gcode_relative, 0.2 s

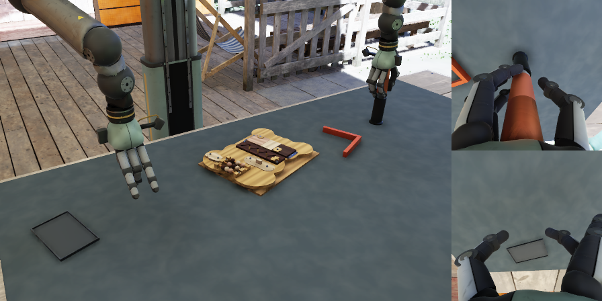R 521 -410 115, 1 0 -100, 100 0 1, 60, tips 0 -39 137, 23 103 129, 0 38 139, -23 102 129. L 487 527 125, 2 11 -99, 0 99 11, 53, tips 0 29 144, 23 -15 144, 0 -41 146, -23 -20 145. Base. Camera 1330 -640 644, -74 46 -50, 53 85 0

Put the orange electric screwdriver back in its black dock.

T1 G91 G1 X0.0 Y0.0 Z0.0 A0.0 B0.0 C0.0 S60.1
T2 G91 G1 X0.6 Y0.1 Z-0.8 A0.0 B0.0 C0.0 S73.4
T2 M100 (thumb) 0.0 7.3 0.1
T2 M100 (index) 0.0 -19.4 -1.8
T2 M100 (middle) 0.0 -7.1 -0.5
T2 M100 (ring) 0.0 -11.4 -1.3
